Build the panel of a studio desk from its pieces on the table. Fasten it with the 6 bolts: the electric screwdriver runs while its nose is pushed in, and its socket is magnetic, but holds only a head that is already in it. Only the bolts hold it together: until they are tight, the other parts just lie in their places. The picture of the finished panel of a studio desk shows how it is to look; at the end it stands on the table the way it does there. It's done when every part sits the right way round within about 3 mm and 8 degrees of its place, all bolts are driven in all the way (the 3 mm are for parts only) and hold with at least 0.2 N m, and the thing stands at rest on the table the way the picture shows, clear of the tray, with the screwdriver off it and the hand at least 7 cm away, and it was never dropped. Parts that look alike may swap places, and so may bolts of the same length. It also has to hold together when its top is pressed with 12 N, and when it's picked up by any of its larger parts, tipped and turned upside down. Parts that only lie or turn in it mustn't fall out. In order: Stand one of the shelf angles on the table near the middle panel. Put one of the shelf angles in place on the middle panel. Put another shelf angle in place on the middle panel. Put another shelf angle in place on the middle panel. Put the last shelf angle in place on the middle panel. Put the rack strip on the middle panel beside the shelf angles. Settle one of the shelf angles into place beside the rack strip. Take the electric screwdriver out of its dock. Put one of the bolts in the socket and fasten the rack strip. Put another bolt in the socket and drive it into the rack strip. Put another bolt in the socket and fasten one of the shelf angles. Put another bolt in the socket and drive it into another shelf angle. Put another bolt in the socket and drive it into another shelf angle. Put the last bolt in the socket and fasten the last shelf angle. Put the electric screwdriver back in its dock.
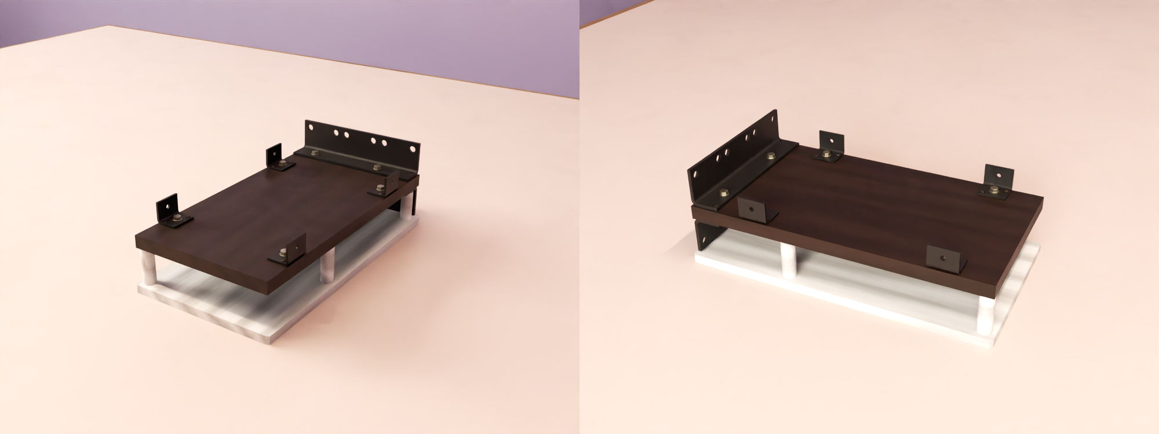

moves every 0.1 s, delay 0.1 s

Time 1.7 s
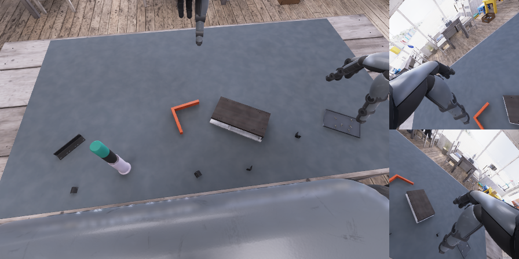C563 R587579313499600500486500599096t517487622i529606624m506607625r482607621e599604241 L499574367500600498512498401096t517513622i529394623m506393625r482393621e427511301

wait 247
B500500498
R502500498500501500500 L503500500500501500500 B500500493
R505500495 L508500500 B500500485
R509500492500502500500 L514500499500502500500 B500500477
R511500490500503500500 L518499499500503500500 B500500470
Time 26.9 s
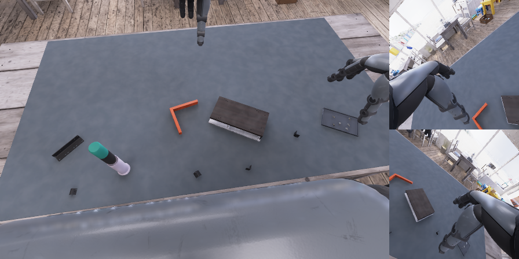C563 R588579312499600500487500599096t517487622i529606623m506607625r482607621e599604240 L501574367500600498511498401096t517513622i529394623m506393625r482393621e428512301

R511500490500504500500 L518499499500504500500 B500500465
R509500490500503500500 L515499499500503500500 B500500459
R507500491500502500500 L513500499500503500500 B500500454
R507500492500503500500 L512500499 B500500448
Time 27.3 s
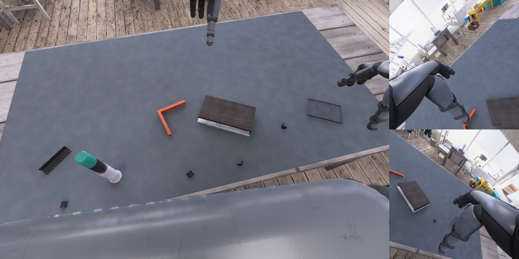C563 R592579307499600500492500600096t517487622i529606623m506607625r482607621e597604234 L508573367500600497506497400096t517513622i529394623m506393625r482393621e435512304

R508500492500503500500 L513500498501502500500 B500500443
R508500491500502500500 L513500498501503500500 B500500438
R507500491500502500500 L513500498500503500500 B500500433
R506500492500502500500 L511499498500502500500 B500500429
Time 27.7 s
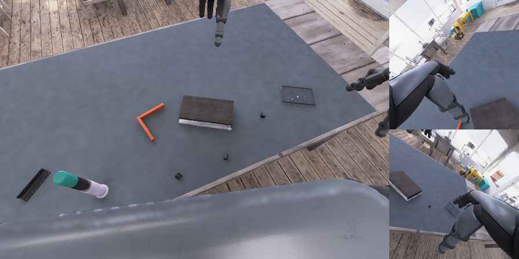C563 R595579304498600500496500600096t517487622i529606623m506607625r482607621e596605230 L514574367500600498502498400096t517513622i529394623m506393625r482393621e439513306

R506500493500502500500 L510500498500502500500 B500500425
R505500494500502500500 L509500499 B500500422
R504500494499502500500 L508500499500501500500 B500500420
R504499495 L507499498500502500500 B500500418
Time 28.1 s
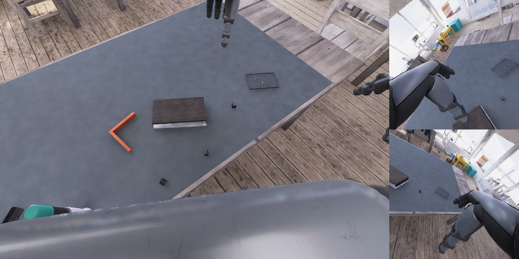C563 R598579301498600500499500600096t517487622i529606623m506607625r482607621e595605228 L518574367500600498500498400096t517513622i529394623m506393625r482393621e443514306

R503499496500501500500 L505499498 B500500416
R502500497 L504499499 B500500415
R501500497 L503500499 B500500415
B500500415
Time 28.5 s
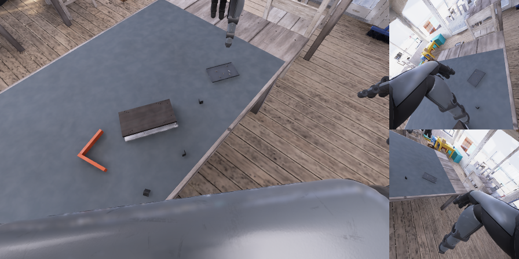C563 R599579300498600500500500600096t517487622i529606623m506607625r482607621e595605227 L521573366500600497498497400096t517513622i529394623m506393625r482393621e445514306

B500500416
L499499500 B500500418
R498499501 L497499500 B500500420
R497499502 L495499500 B500500422
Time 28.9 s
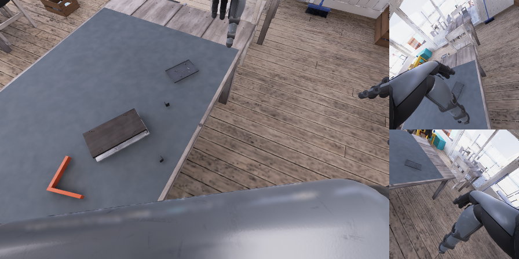C563 R599579299498600500500500600096t517487622i529606623m506607625r482607621e595605227 L521574366500600497498497400096t517513622i529394623m506393625r482393621e444514306

R497500503 L495500500 B500500425
R496500504500499500500 L494500501500499500500 B500500428
R495500505500498500500 L492500501500498500500 B500500433
R495500506500498500500 L490500501500498500500 B500500437
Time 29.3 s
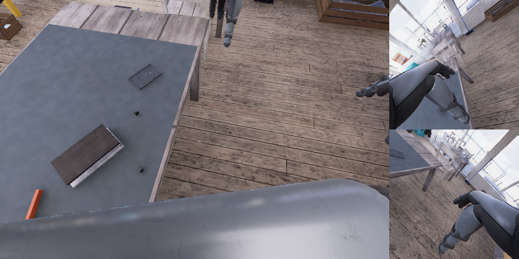C563 R598579301498600500499500600096t517487622i529606623m506607625r482607621e595605229 L518573367500600498499498400096t517513622i529394623m506393625r482393621e442514306

R494499506500498500500 L489500501500498500500 B500500443
R493499507500498500500 L488500501500498500500 B500500448
R493500507500498499500 L487500501500498500500 B500500453
R493500508500498499500 L487500501500497500500 B500500459
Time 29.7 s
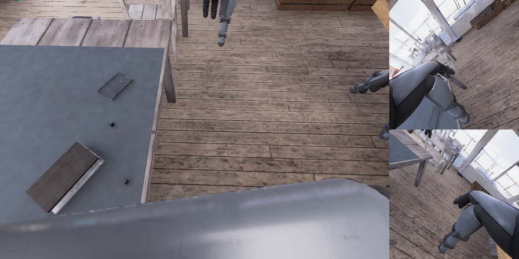C563 R595579304498600500496500600096t517487622i529606623m506607625r482607621e597604232 L514573367500600498502498400096t517513622i529394623m506393625r482393621e438513305

R492500508501497500500 L487500501500497500500 B500500465
R491500509501497501500 L486500501500497500500 B500500472
R491499509500497500500 L485500501500497500500 B500500478
R490499509500497500500 L484500501500497500500 B500500485
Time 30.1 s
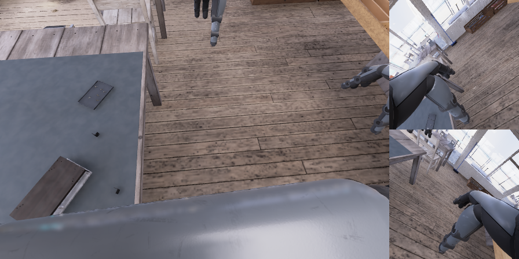C563 R592579308498600500492500600096t517487622i529606623m506607625r482607621e597604236 L508574367500600498507498400096t517513622i529394623m506393625r482393621e433512303

R490500509500497500500 L484500501500497500500 B500500492
R490500510500497500500 L483500501500497500500 B503500498
R491499509500497500500 L485500500500498500500 B512500501
R493500507 L490500501500498500500 B526500501
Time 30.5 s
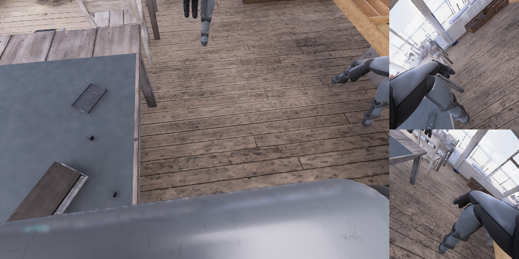C563 R588579312498600500487500599096t517487622i529606623m506607625r482607621e599604242 L501573368500600498511498401096t517513622i529394623m506393625r482393621e427512303

R496501507 L494502504 B539500501
B550500500
B556500500
B559500500
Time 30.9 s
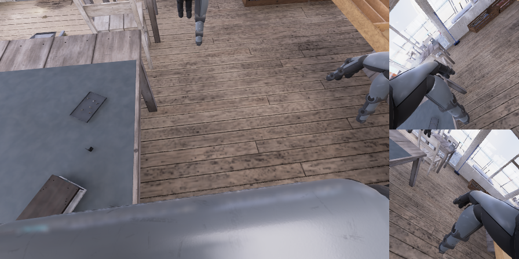C563 R587579313498600500486500599096t517487622i529606623m506607625r482607621e598604245 L499573368500600498512498401096t517513622i529394623m506393625r482393621e426512305

B558500500
B553500500
B544500500
B532500500
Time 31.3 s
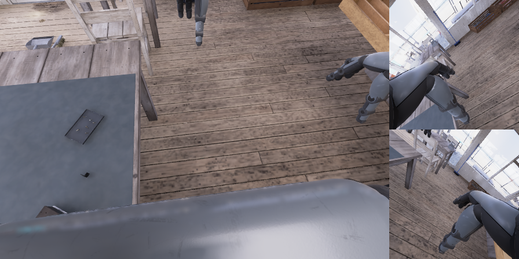C563 R587579313498600500486500599096t517487622i529606623m506607625r482607621e599603243 L499574367500600498512498401096t517513622i529394623m506393625r482393621e427512303

B518500500
B506500501
R499498495501499500500 L499496494 B500500505
R496499500501498500500e498502506 L494497496500499500500 B499500513
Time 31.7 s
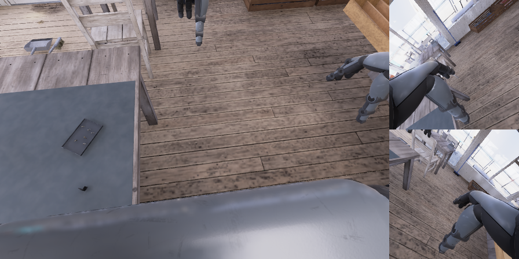C563 R587579313498600500486500599096t517487622i529606623m506607625r482607621e599603241 L499574367500600498512498401096t517513622i529394623m506393625r482393621e426512300

R491500507500498500500 L487500500500498500500 B500500522
R487501512499497500500e497502515 L482503503500497499500 B500500529
R487500512500497499500 L480502503500496499500 B500500535
R488499509500497500500e496502514 L482500499500497500500 B500500541
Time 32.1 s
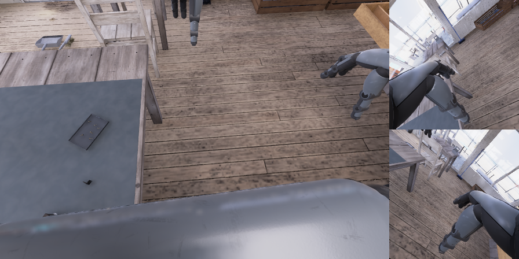C563 R583579316498600499482500598096t517487622i529606623m506607625r482607621e597604247 L494574367501600498516498401096t517513622i529394623m506393625r482393621e421511298

R490499506500497500500 L485498496500497500500 B500500547
R491499506501497500500e496502511 L487498497500497500500 B500500553
R491500507501497500500 L487500499500497500500 B500500558
R491500508500497500500 L486501500500497500500 B500500563
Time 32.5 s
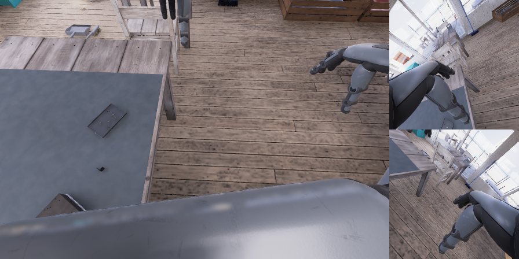C563 R579579320498600500478499597096t517487622i529606623m506607625r482607621e596605254 L487573367501600498520498402096t517513622i529394623m506393625r482393621e416511296

R491500507e497501510 L487500499 B500500568
R491499505500498500500 L488499498500498500500 B500500572
R492499504 L489499498500498500500 B500500576
R493499503500498500500 L490500498500498500500 B500500579
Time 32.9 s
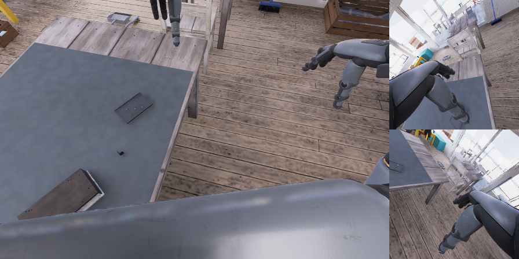C563 R575579322499600499474500597096t517487622i529606623m506607625r482607621e595605258 L482574366501600498524498403096t517513622i529394623m506393625r482393621e412510293

R494500503500498500500e496502506 L492500499 B500500581
R495500503 L493500499500499500500 B500500583
R496500502500499500500 L494500499500499500500 B500500584
R497499501 L496499499 B500500585
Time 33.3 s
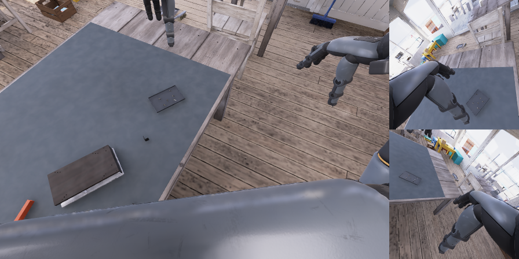C563 R573579324498600499472500596096t517487622i529606623m506607625r482607621e594605260 L479574366501600498526498403096t517513622i529394623m506393625r482393621e410510292

R498499501 L498499498500499500500 B500500585
B500500584
R501500499 L501500500 B500500582
R502500498 L502500500500501501500 B500500580
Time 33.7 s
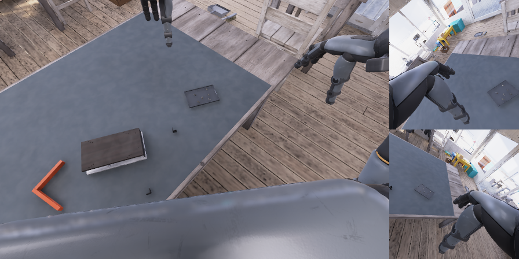C563 R572579324498600499472500596096t517487622i529606623m506607625r482607621e595605258 L478574365501600498527498404096t517513622i529394623m506393625r482393621e412510294

R503500497 L504500500 B500500578
R504500497501501500500 L505499500500501500500 B500500575
R504500496 L506499500 B500500571
R505499495500502500500 L508500501500501500500 B500500566
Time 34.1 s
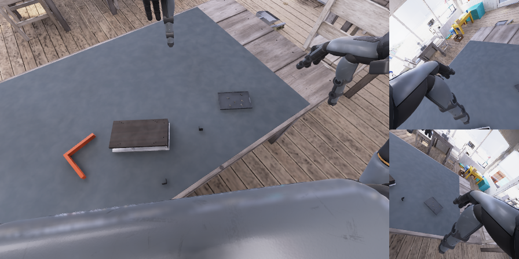C563 R574579323499600500473500596096t517487622i529606623m506607625r482607621e594606259 L480574366500600498525498403096t517513622i529394623m506393625r482393621e412510293

R507500495 L510500501500502500500 B500500561
R509500495500502500500e504499492 L512500501500503500500 B500500555
R509500494500503500500 L513500501500503500500 B500500550
R509500493500503500500 L513499501500502500500 B500500544
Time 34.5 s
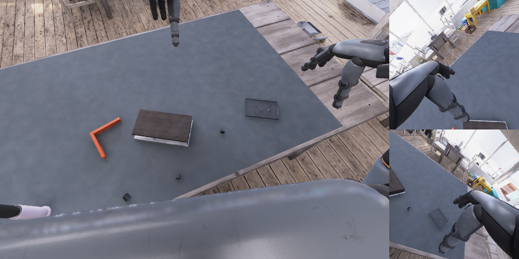C563 R577579321499600500475500597096t517487622i529606623m506607625r482607621e595605255 L484574366500600498522498403096t517513622i529394623m506393625r482393621e416511296

R509500492500502500500e503499489 L513499501500502500500 B500500538
R510500492500503500500 L514500500500503500500 B500500531
R510500492500503500500e504498488 L516500500501503500500 B500500524
R511500491500503500500 L517500501501503500500 B500500517
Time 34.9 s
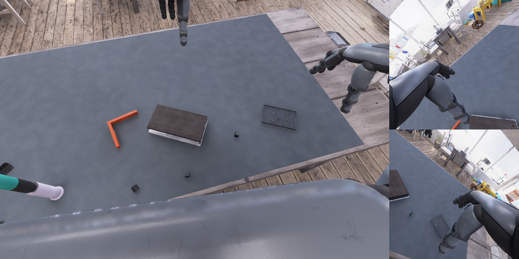C563 R581579318499600500480500598096t517487622i529606623m506607625r482607621e597605249 L490574367500600498519498402096t517513622i529394623m506393625r482393621e420511298

R511500491500503500500e504498487 L517500501500503500500 B500500510
R511500491500503500500 L516500500500503500500
R510500491500503500500 L515499500500503500500
R507500493e501498491 L512499500500502500500
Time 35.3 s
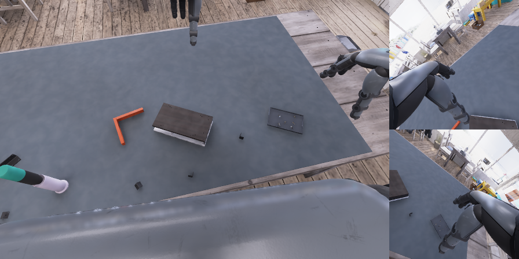C563 R585579314499600500484499599096t517487622i529606623m506607625r482607621e598605244 L497574367500600498514498401096t517513622i529394623m506393625r482393621e425512301

R504500496499501500500 L507500500500501500500
hold
hold
hold
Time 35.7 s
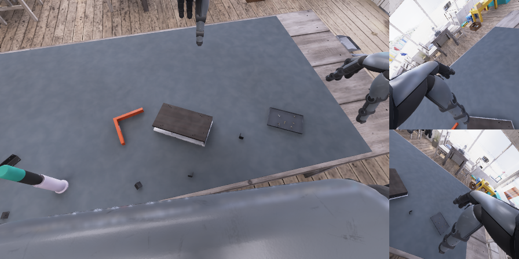C563 R587579313498600500486500599096t517487622i529606623m506607625r482607621e598604242 L499574367500600498512498401096t517513622i529394623m506393625r482393621e427512302

L499499500
hold
hold
hold
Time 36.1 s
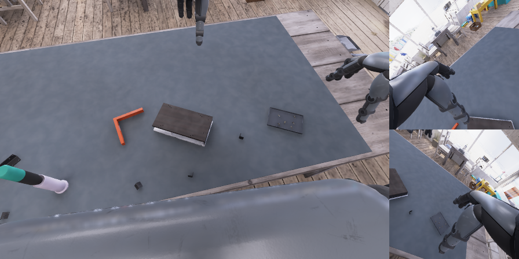C563 R587579313499600500486500599096t517487622i529606623m506607625r482607621e598604242 L499573367500600498512498401096t517513622i529394623m506393625r482393621e427512301

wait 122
Lm500505500r500501500
Lm500529496r502518501
Lm500553478r504547491
Li500501500m500552461r505562462
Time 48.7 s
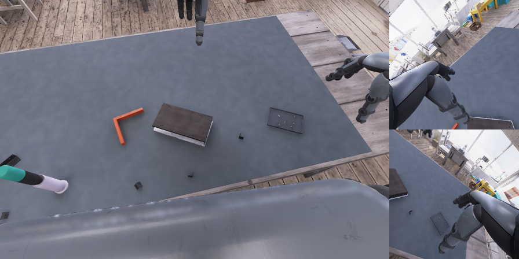C563 R587579313499600500486500599096t517487622i529606623m506607625r482607621e598604242 L499573367500600498512498401087t517513622i529394623m506424619r484415621e427512301

Lm500532457r503545447
Lm500511472
hold
Lm500501496r500500495
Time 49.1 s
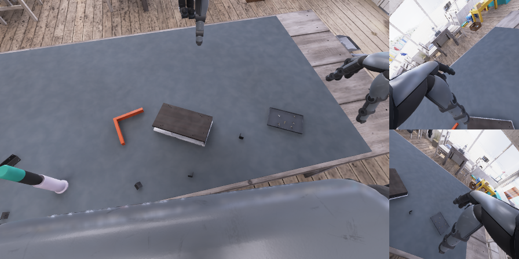C563 R587579313499600500486500599096t517487622i529606623m506607625r482607621e598604242 L499573368500600498512498401071t517513622i529395624m506456576r487460569e427512301

Lr500500498
hold
Rr501490501 Lr500500499
Rr504458495
Rr505437468
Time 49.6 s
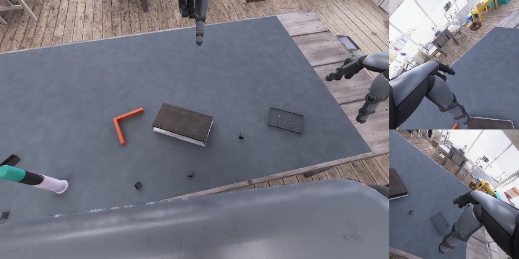C563 R587579313499600500486500599096t517487622i529606623m506607625r483591622e598604242 L499573368500600498512498401071t517513622i529395624m506456575r487460567e427512301

Rr504449449
Rr501477454
hold
Rr500500492
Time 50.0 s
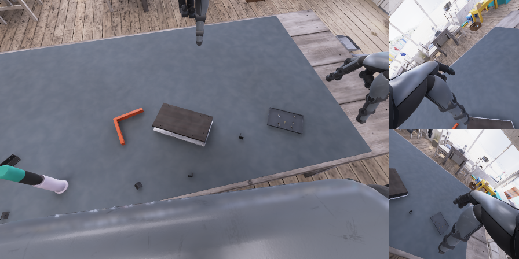C563 R587579313499600500486500599096t517487622i529606623m506607625r487540569e598604242 L499573368500600498512498401071t517513622i529395624m506456575r487460567e427512301

hold
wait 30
L500499500t500496501i499509501
L500497500t500490502i499515502
L500496500t500489501i499515501
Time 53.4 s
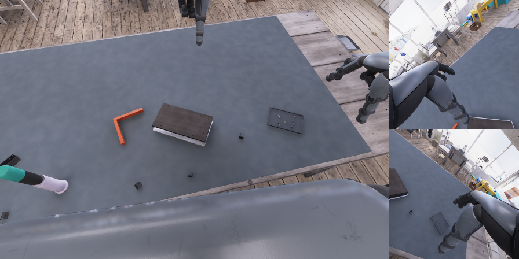C563 R587579313499600500486500599096t517487622i529606623m506607625r487540567e598604242 L499573368500600498512498401065t517511623i528401624m506456575r487460567e427512301

L500497500t500488500i499513500
Lt500488500i499511500
Lt500487500i499512500
Lt500486500i499512500
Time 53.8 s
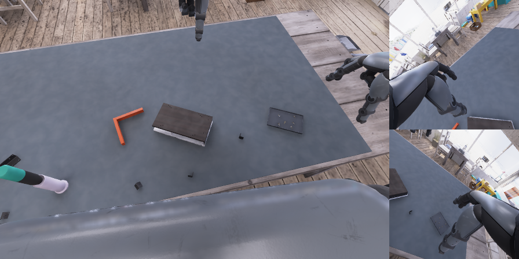C563 R587579313499600500486500599096t517487622i529606623m506607625r487540567e598604242 L499572368500600498512498401042t517495623i527418625m506457575r487460567e427512301

Lt500488500i500505500
L500501499t500495500
L501503499499499498500t500495499i499509498m500500499r500500499
L502507498498498495500t501482497i498524494m500500497r500500497
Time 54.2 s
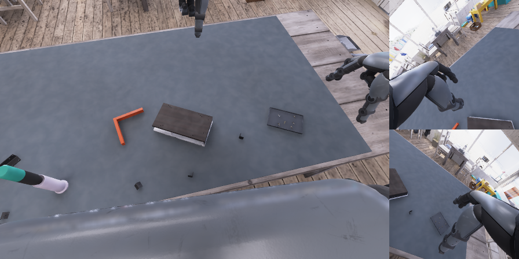C563 R587579313499600500486500599096t517487622i529606623m506607625r487540567e598604242 L500572367500600498513498401026t517483624i526425625m506456575r487460567e427512301

L503511497498496493500t503467490i497535486
L505515496497494490500t500502501i501492502m500500501r500500501
L507517495495493487500t499513503
L507520493494491485500
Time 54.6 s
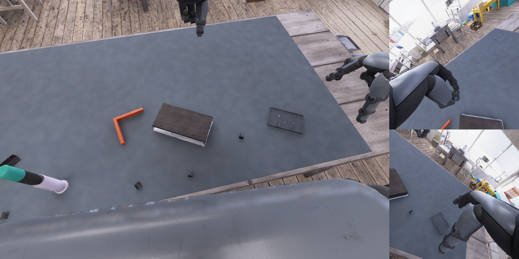C563 R587579313499600500486500599096t517487622i529606623m506607625r487540567e598604242 L502578366513599494519491402002t518468621i525442622m506457573r487460565e424517302

L508523491493489483500
L509524490491487481500e487526503
L510525489489485479500
L510526488487482477500
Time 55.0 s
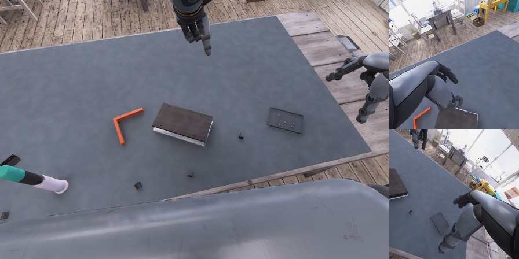C563 R587579313498600500486500599096t517487622i529606623m506607625r487540567e598604242 L507588361541590487531473409021t517479623i526428625m506456575r487460567e419527304

L510526487486480475500
L509525486484478474500e482537495
Re501500501 L507524486482475473500
L506523486479473473500e481541490
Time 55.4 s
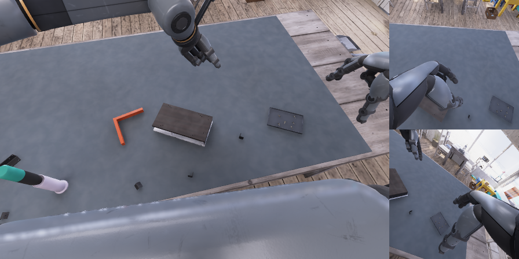C563 R587578313498600500486500599096t517487622i529606623m506607625r487540567e599603243 L512598355575565488541440431021t517480623i526428625m506456575r487460567e412539302

L504521486477471472500
L500523485474469472500e480544482
L497520486472467471500
L493522486469465471500e481542474
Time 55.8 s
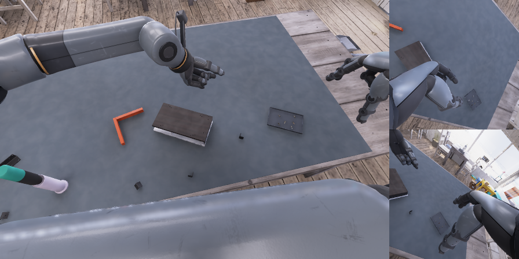C563 R587579313499600500486500599096t517487622i529606623m506607625r487540567e599604242 L515607349595528512530407478021t517480623i526428625m506456575r487460567e403559295

L490521487467465471500
L486522486465464471500e483540465
L482523485463463472500e484538461
L479524483462463471500
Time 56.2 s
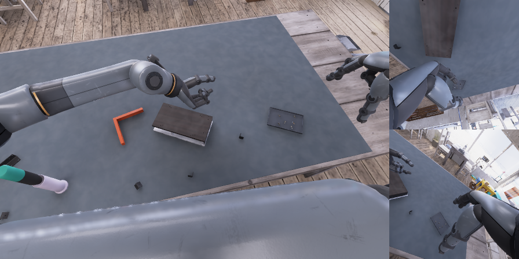C563 R587579313498600500486500599096t517487622i529606623m506607625r487540567e598604242 L510615345583505556484407533021t517480623i526428625m506456575r487460567e396576280

L476524482461463471500e486531455
L474525481460463471500
L472526478460463470500e490524449
L471526476461463470500e493522445
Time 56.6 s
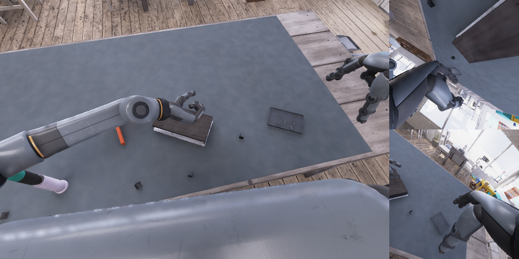C563 R587579313498600500486500599096t517487622i529606623m506607625r487540567e599604242 L498625339545521586426455550021t517480623i526428625m506456575r487460567e390587260

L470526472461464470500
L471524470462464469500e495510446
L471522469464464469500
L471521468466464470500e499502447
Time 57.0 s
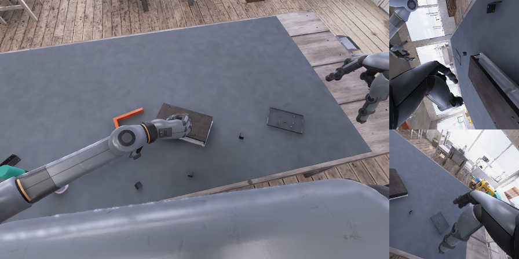C563 R587579313498600500486500599096t517487622i529606623m506607625r487540567e598604242 L483638328516559579402517507021t517480623i526428625m506456575r487460567e388592236

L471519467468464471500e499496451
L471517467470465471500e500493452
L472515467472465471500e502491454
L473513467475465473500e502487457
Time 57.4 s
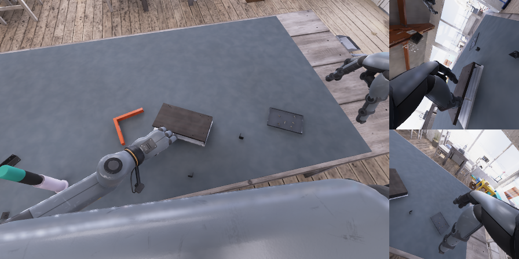C563 R587579313498600500486500599096t517487622i529606623m506607625r487540567e598604242 L469647312514586550430544444021t517480623i526428625m506456575r487460567e387589215

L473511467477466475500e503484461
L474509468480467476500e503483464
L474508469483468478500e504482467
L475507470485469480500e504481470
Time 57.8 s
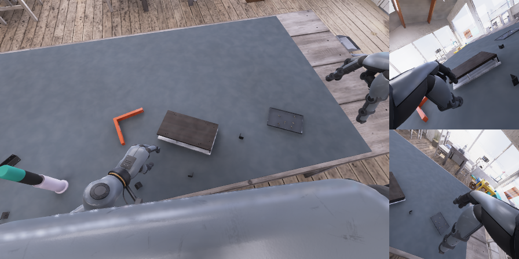C563 R587579313499600500486500599096t517487622i529606623m506607625r487540567e599604242 L458652297528591530486534407021t517480623i526428625m506456575r487460567e389581199

L477505471486470482500e504480474
L478503473488472483500e504481477
L479502475490474485500e504481480
L481502476492476488500e504482483
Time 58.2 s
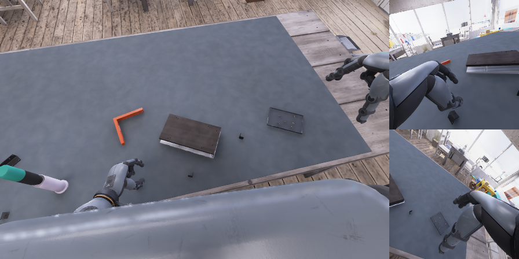C563 R587579313499600500486500599096t517487622i529606623m506607625r487540567e599604242 L448654283541587527535512407021t517480623i526428625m506456575r487460567e390572189

L482501478493478490500e504484485
L485500480494480491500e504486487
L487500483496483492500e503487490
L488500485497486494500
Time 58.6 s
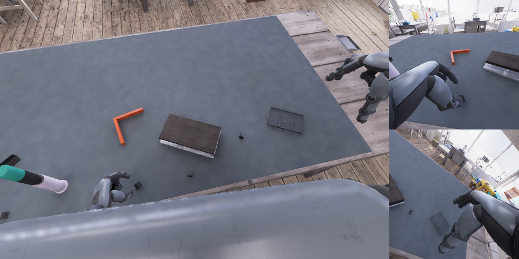C563 R587579313499600500486500599096t517487622i529606623m506607625r487540567e599604242 L441654274545584532563496423021t517480623i526428625m506456575r487460567e392565183

L490500488497488495500e502490494
L493499491498490496500
L495499493499494498500
L497500496499497499500
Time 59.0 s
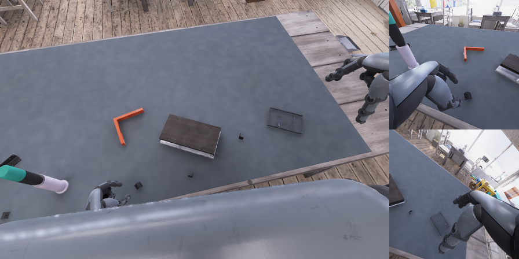C563 R587580313499600500486500599096t517487622i529606623m506607625r487540567e598604242 L437655269545582537575488435021t517480623i526428625m506456575r487460567e393562181

L499500499
L500500500500499500500
hold
hold
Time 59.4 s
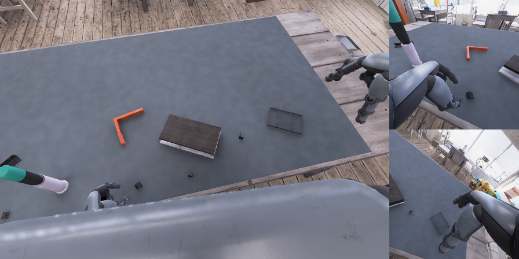C563 R587580313499600500486500599096t517487622i529606623m506607625r487540567e598604242 L437655268545581537576487436021t517480623i526428625m506456575r487460567e393562180

hold
L500501500
L499507500e498505503
L499512500
L499514500
